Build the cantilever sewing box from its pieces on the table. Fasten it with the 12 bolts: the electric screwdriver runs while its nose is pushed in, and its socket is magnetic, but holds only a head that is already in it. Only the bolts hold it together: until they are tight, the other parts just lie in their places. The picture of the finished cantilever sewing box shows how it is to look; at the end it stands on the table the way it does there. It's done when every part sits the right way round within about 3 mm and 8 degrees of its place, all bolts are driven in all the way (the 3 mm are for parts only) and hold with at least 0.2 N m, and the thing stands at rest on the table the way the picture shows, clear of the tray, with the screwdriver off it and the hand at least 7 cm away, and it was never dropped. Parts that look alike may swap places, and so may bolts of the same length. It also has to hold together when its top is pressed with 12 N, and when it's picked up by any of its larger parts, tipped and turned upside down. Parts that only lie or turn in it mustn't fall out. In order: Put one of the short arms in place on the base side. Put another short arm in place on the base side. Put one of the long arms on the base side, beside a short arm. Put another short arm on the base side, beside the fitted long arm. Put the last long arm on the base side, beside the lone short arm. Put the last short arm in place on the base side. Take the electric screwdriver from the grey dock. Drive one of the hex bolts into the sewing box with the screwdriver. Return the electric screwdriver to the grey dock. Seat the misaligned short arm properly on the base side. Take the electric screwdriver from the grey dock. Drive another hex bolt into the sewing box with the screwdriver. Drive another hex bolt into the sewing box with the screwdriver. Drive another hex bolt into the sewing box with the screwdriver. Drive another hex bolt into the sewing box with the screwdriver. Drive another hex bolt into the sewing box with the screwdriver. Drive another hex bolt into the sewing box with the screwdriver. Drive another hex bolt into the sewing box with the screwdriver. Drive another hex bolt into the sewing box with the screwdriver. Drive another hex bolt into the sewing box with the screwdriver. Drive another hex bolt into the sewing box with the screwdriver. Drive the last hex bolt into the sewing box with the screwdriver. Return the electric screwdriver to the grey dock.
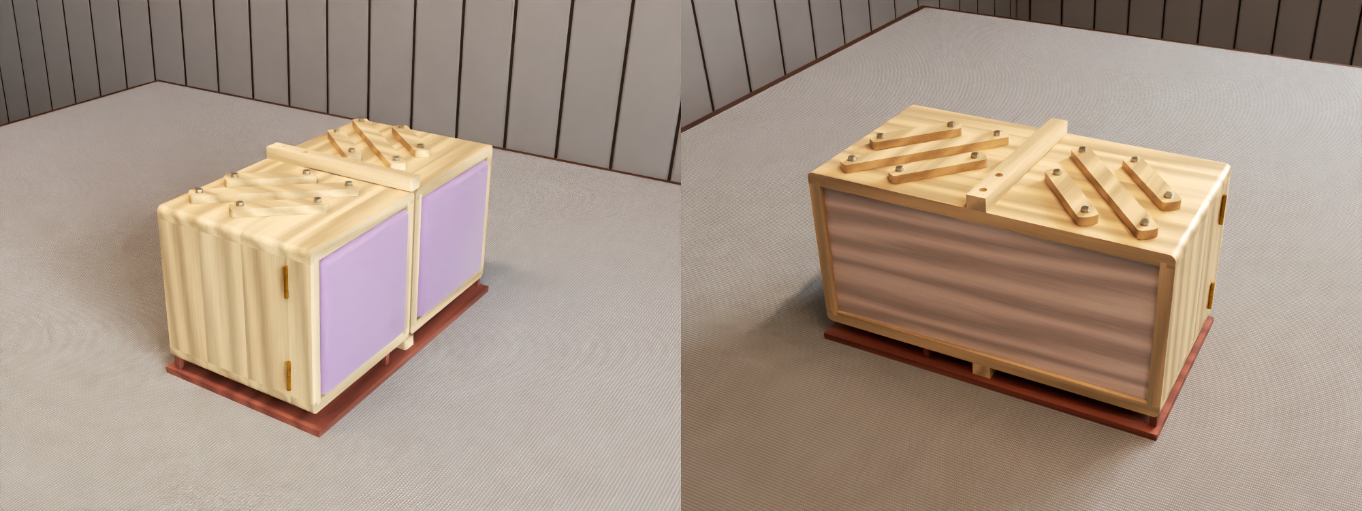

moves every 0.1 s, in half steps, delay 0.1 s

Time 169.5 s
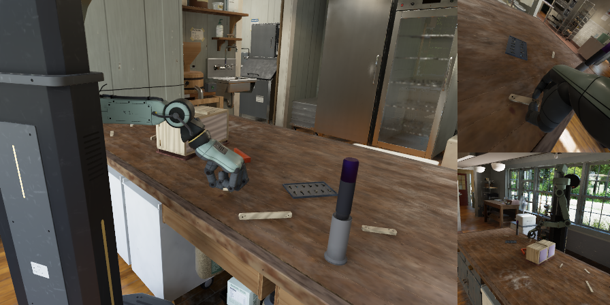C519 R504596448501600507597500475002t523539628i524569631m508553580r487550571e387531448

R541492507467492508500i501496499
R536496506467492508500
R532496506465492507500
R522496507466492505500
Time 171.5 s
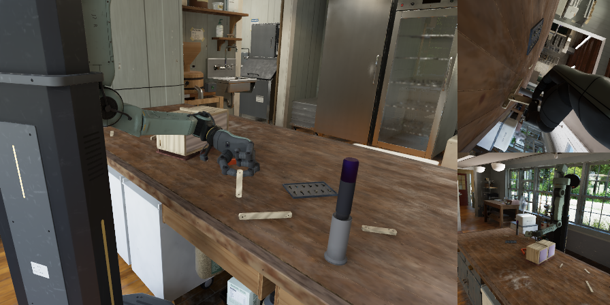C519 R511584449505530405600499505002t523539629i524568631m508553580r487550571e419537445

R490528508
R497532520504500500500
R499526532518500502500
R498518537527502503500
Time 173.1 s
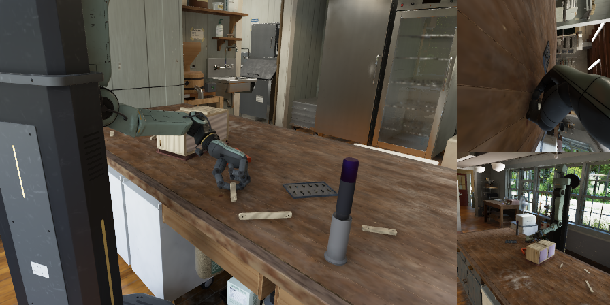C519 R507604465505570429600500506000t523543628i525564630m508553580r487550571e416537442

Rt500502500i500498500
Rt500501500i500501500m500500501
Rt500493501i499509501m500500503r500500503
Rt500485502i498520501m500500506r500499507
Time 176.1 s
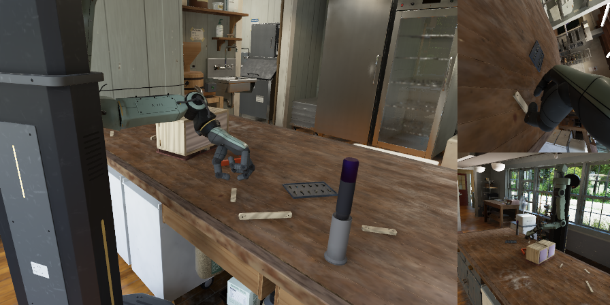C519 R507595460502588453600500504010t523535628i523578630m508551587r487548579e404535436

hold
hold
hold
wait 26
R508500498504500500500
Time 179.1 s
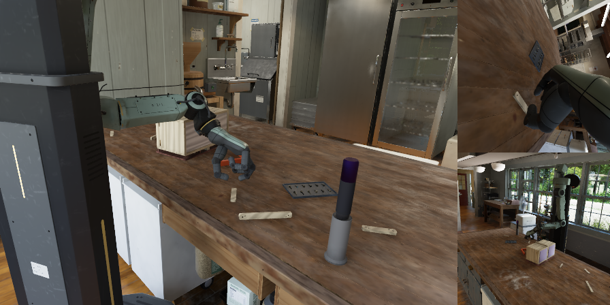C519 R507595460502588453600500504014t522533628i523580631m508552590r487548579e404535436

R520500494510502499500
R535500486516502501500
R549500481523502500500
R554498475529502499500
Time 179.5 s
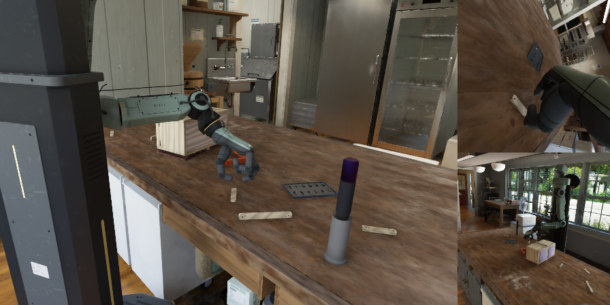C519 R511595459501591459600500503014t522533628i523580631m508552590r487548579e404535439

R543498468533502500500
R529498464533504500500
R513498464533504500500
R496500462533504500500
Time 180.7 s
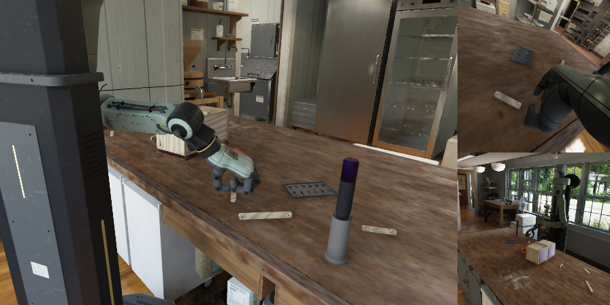C519 R508596443501597525600500497014t522533628i523580631m508552590r487548579e398534458

hold
hold
hold
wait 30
R498502511
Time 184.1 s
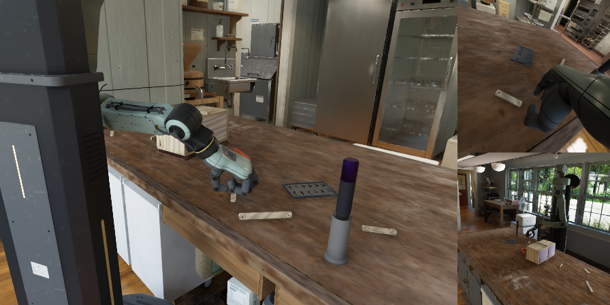C519 R507596443501597525600500497014t522533628i523580631m508552590r487548579e398534458

R499508525500502500500
R501516548500504500500
R502524565500504500500
R503534563501504498500
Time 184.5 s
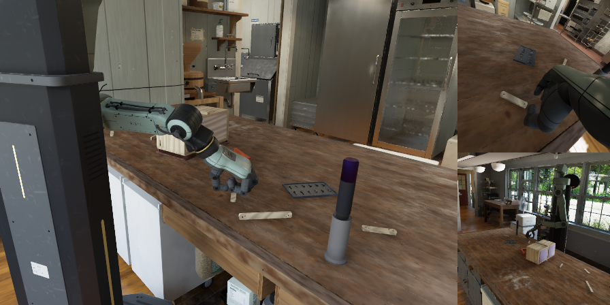C519 R507598449501597525600501495014t522533628i523580631m508552590r487548579e395533456

R504540550501504498500
R502532527
R501520510
R500510500
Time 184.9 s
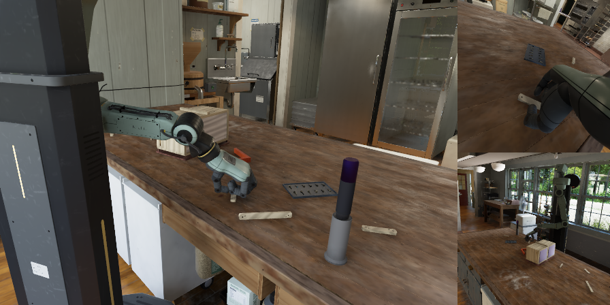C519 R508605459502597525600500493014t522533628i523580631m508552590r487548579e393533451

R500506500
R500504500
hold
hold
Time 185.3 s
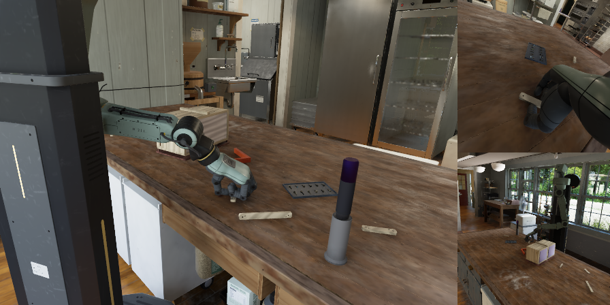C519 R508607459502597525600500493014t522533628i523580630m508552590r487548579e394533451

hold
hold
hold
hold
R500500500
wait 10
Ri500501500
hold
hold
hold
hold
hold
Rt500503500i500497500
Rt500505500i501495500
hold
Ri501495500
Ri500495500
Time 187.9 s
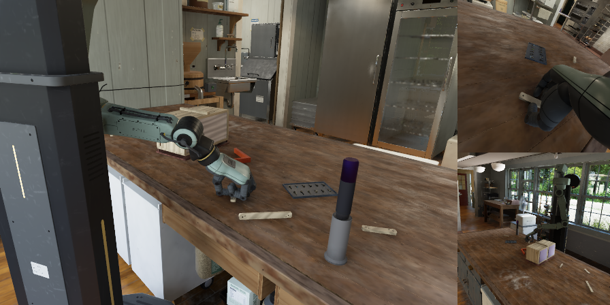C519 R508607459502597525600500493008t522537628i524576630m508552590r487548579e393533451

Rt500501500i500495500
Rt500502500i500495500
Rt500503500i501495500
Rt500499500i500500501
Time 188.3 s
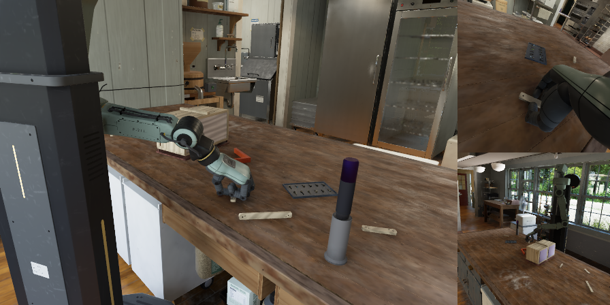C519 R508607459502597525600500493003t523539628i524570631m508552590r487548579e393533451

Rt500500499i500499499m500500499
Rt500502498i500497497m500500496r500500497
Rr500500496
Rt500504499i501496499m500500496
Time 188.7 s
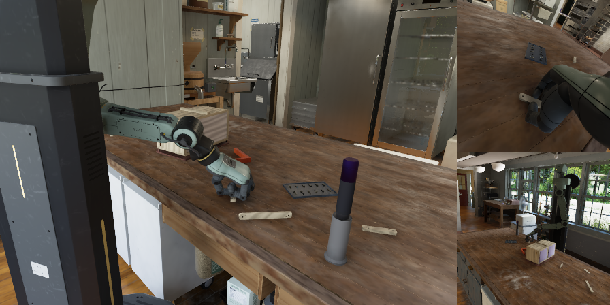C519 R508607459502597525600500493003t522539628i524569630m508552587r487548578e393533451

Rm500500496r500500497
Rm500500496r500500497
R500498500t500505499i500496498m500500496r500500497
R500490500i500495498m500500496r500501497
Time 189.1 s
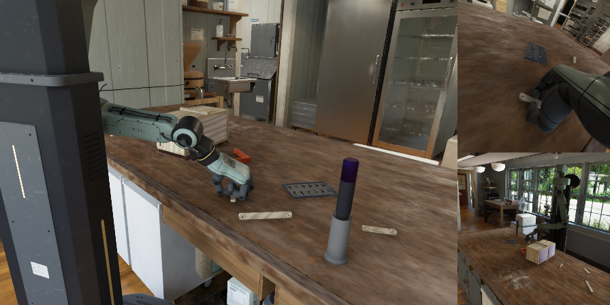C519 R508607459502597525600500493002t522539628i525569631m508553582r487548574e393533451

R498482499m500500496r500501497
R498478499i501495498m500500497r500501497
R500478500m500501497r500501497
R502484501
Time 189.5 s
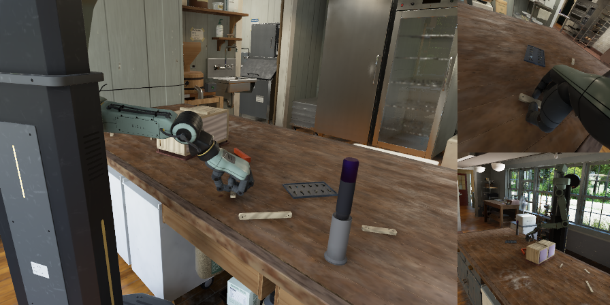C519 R507603459502597525600500493002t522539628i524569631m508553578r487550570e392533451

Rr500501498
Rr500502499
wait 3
Rt501505498
hold
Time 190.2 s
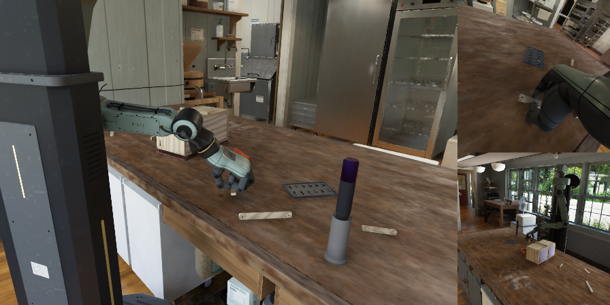C519 R508602459502597525600500493003t522539629i524569631m508554576r487552567e392533451

hold
hold
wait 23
R501496503500498500500
R498488511500496500500
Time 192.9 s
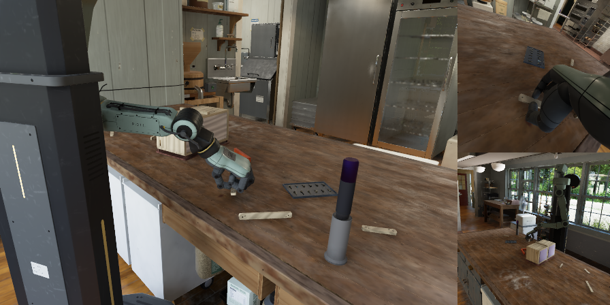C519 R508602459502597525600500493003t522539629i524569631m508554576r487552567e392533451

R497474524500492500500
R496458537502486501500
R495446546502480501500
R496438552501478503500
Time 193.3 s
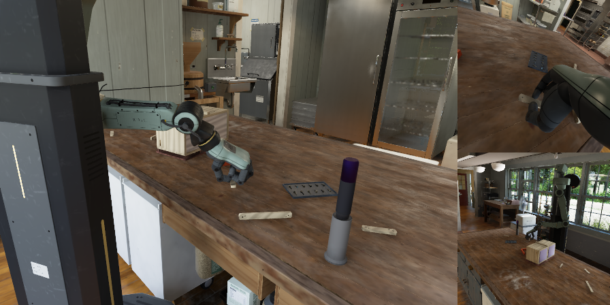C519 R507596464500597525600500499003t522539629i524569631m508554576r487552567e392533449

R497436554501478503500
R494438555502476501500
R492438554503476502500
R493436552503478502500
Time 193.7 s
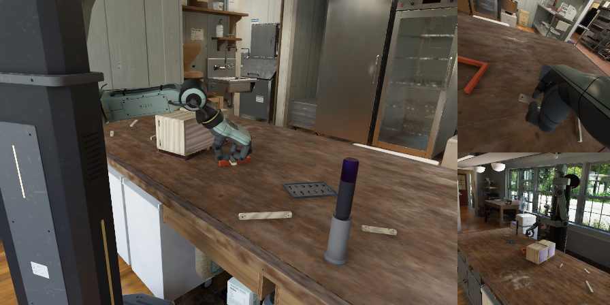C519 R506582476495597525599501516003t522539629i524569631m508554576r487552567e394533446

R495436553502478501500
R496436556501476503500
R496440559502476504500
R495450565502474504500
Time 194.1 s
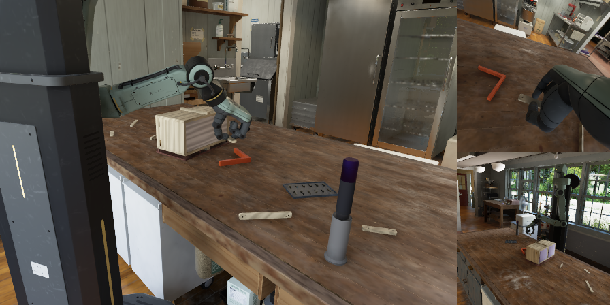C519 R504568488490597524595502533003t522539629i524569631m508554576r487552567e401535444

R492462570502472504500
R491474575503470502500
R492484577502468501500t501505498
R490492584501466503500
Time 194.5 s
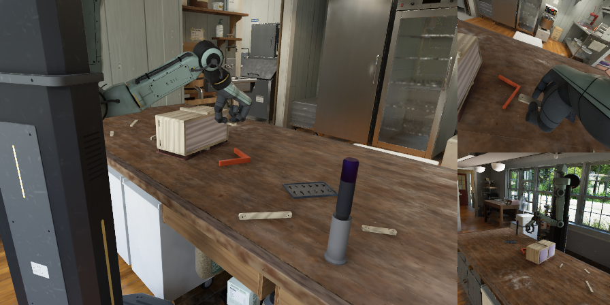C519 R502560503484596522586503551003t522539629i524569631m508554576r487552567e413537445

R489498585502466504500
R489502585502466504500
R489500585501466503500
R489496585501466503500
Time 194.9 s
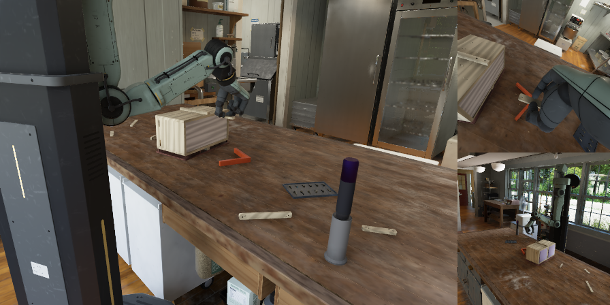C519 R500559521477596516570505571003t523539629i524569631m508554576r487552567e425537449

R489496585501466503500
R491498586502466501500
R490498588503466502500
R491498586501466503500
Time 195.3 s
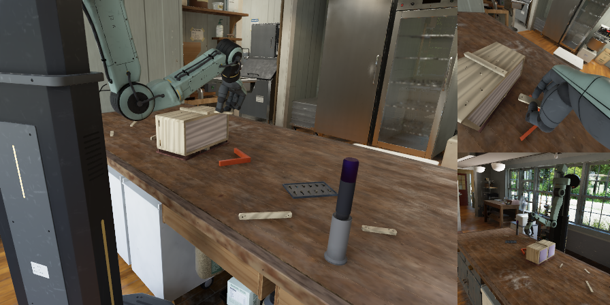C519 R497559540472596509549506587003t523539629i524569631m508554576r487552567e438535459

R491498586501466503500
R490500588502466501500
R490502588502466501500
R488502587501466503500
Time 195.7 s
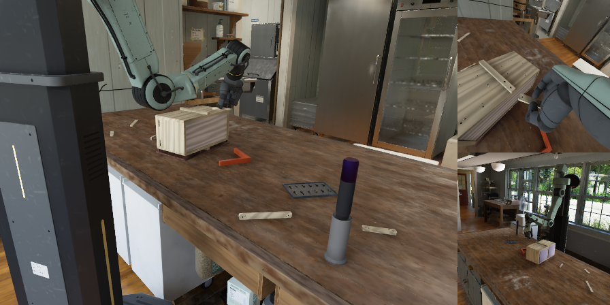C519 R495559559469595501524507597002t523539629i524569631m508554576r487552567e449530473

R488500584499468502500
R487498581500468500500
R490498569502474501500
R492498547502482501500
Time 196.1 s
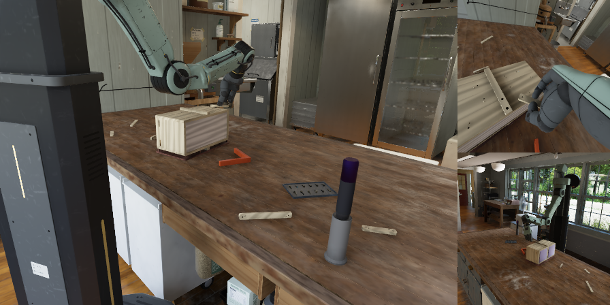C519 R492559577469595491498509600002t523539629i524569631m508554576r487552567e459521489

R496498526503490499500
hold
hold
R500500500
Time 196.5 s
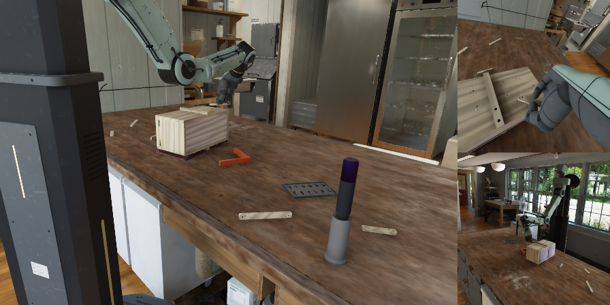C519 R491559584469595489489508599002t523539629i524569631m508554576r487552567e462516495

hold
hold
hold
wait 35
R496500500t501504498i501496498
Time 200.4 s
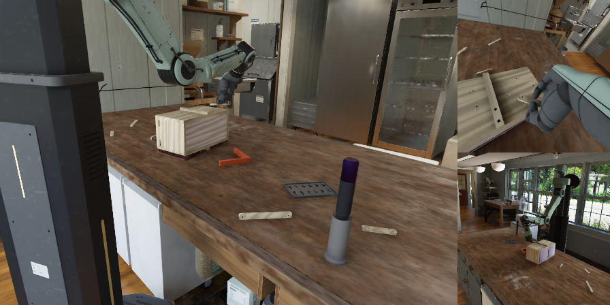C519 R491559584469595489490508599002t523539629i524569631m508554576r487552567e462516495

R491502499m500500501r500499501
R482508498
R472512499498502499500i500497498m500500502r500499502
R465514499t500503499
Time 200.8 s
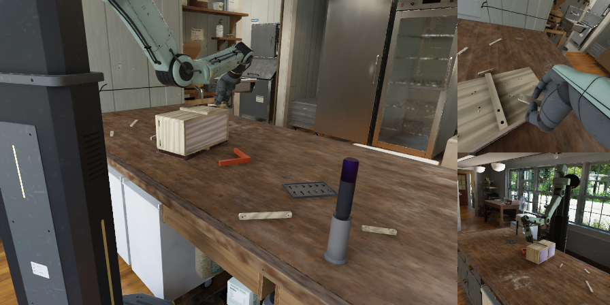C519 R488560583469595489490508599002t523539628i525569631m508554577r487551568e460517494

R463514498
R472512499m500500501
R481514500r500500501
R490510501m500500501
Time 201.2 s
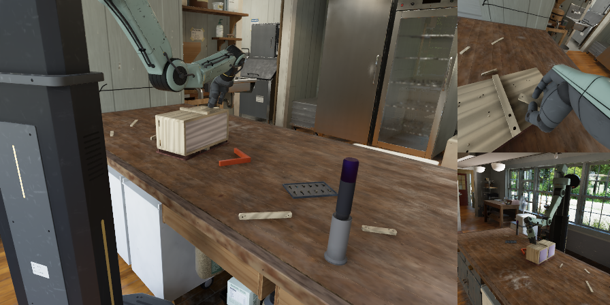C519 R481563583470595489491509599003t523539629i524569631m508554578r487551570e455520492

R493506500
hold
hold
hold
hold
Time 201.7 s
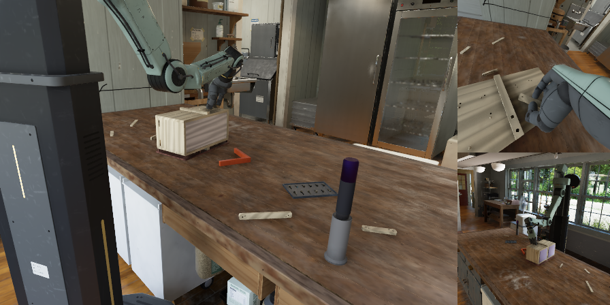C519 R480564583470595489490509599003t523539629i524569631m508554579r487551570e454521491

Rm500500501
hold
hold
hold
hold
Rr500499501
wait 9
Ri500497499
hold
hold
R500504500
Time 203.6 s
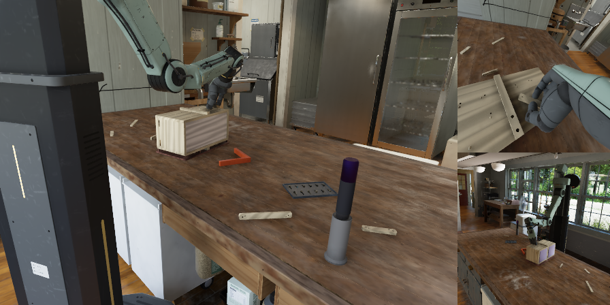C519 R480564583470595489490509599003t523539629i524569631m508554580r487550571e454521491

R500510500e500510500
R500510500
R500504500
hold
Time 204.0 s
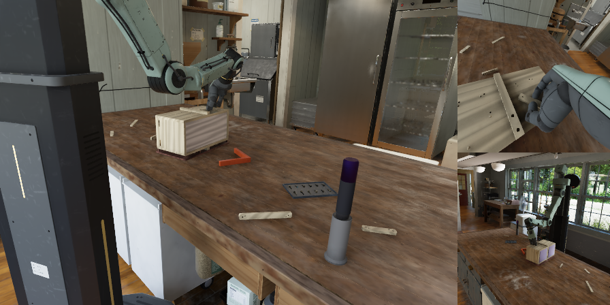C519 R480566583470595489490509599003t523539629i524569631m508554580r487550571e454523491

hold
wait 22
Rt500502499i500499499
Rt499500500i500499500
Rt500499500i500501500
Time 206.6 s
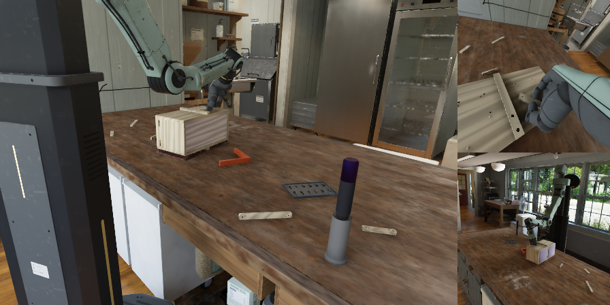C519 R480566583470595489490509599003t523539629i524569631m508554580r487550571e454522491

hold
Rt501498500i500502500
Rt500496500i499506500m500499504r500499503
Rm500499506r500499506
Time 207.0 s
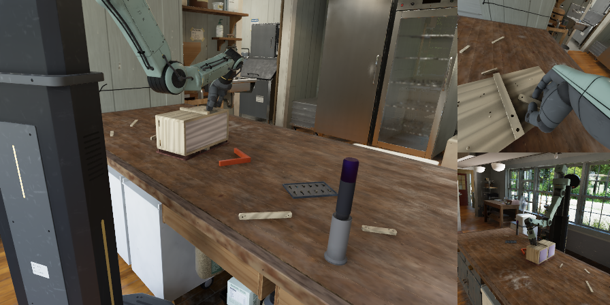C519 R480566583470595489491509599005t523538629i524570631m508553580r487550571e454522491

Rt499499500i499504499m500500507r500499506
Rt500501500m500500505r500499505
Rt500502500m500500503
Rt500501500m499500502
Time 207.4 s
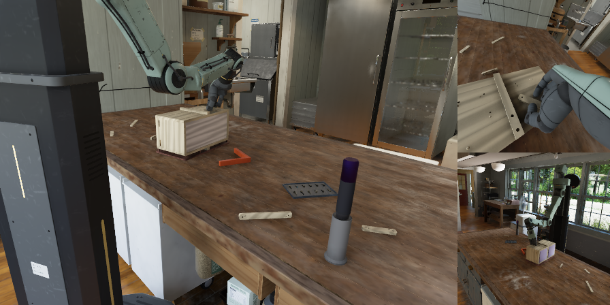C519 R480566583470595489490509599009t522536629i524575630m508553588r487548579e454522491

hold
Rm500500501
hold
R500498500
R500494500
R499488497
R500486493
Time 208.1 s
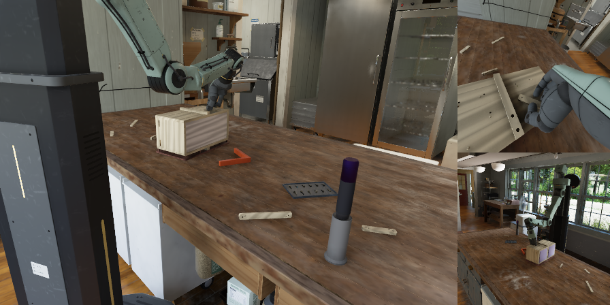C519 R480565583470595489490509599008t523537629i524576630m508552589r487548579e454522492

R502490485500498500500
R504496479500496500500
R504502479
R503504483500498500500
